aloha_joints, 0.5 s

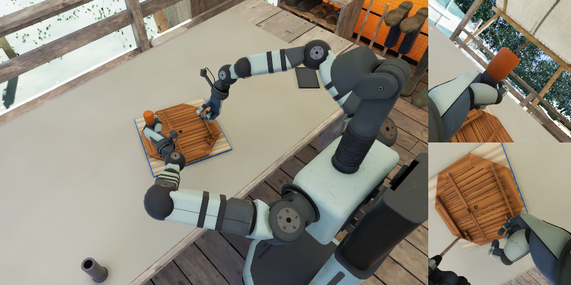R joints 123 6 51 75 26 -40 97, 571 78 140, 11 91 -40, 0 -40 -92, 6, tips 15 26 91, 15 53 92, 5 37 62, -8 34 55. L joints 113 44 28 102 -45 42 9, 655 206 180, 68 -73 6, -73 -69 -1, 0, tips 30 -53 86, 16 -31 58, 5 -30 57, -8 -29 51. Torso joints 583. Base. Camera -74 531 994, 48 -39 -79, -66 -75 -4
[1.975, 0.764, 0.483, 1.776, -0.781, 0.738, 0.155, 0.00, 0.030, -0.053, 0.086, 0.016, -0.031, 0.058, 0.005, -0.030, 0.057, -0.008, -0.029, 0.051, 2.138, 0.108, 0.895, 1.310, 0.448, -0.696, 1.692, 0.08, 0.015, 0.026, 0.091, 0.015, 0.053, 0.092, 0.005, 0.037, 0.062, -0.008, 0.034, 0.055, 0.583, 0.000, 0.000, 0.000]

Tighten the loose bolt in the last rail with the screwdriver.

[1.971, 0.761, 0.482, 1.770, -0.778, 0.735, 0.157, 0.01, 0.028, -0.055, 0.085, 0.018, -0.039, 0.047, 0.005, -0.039, 0.048, -0.009, -0.038, 0.045, 2.137, 0.107, 0.894, 1.308, 0.448, -0.697, 1.691, 0.08, 0.015, 0.026, 0.091, 0.015, 0.053, 0.092, 0.005, 0.037, 0.062, -0.008, 0.034, 0.055, 0.583, 0.000, 0.000, 0.000]
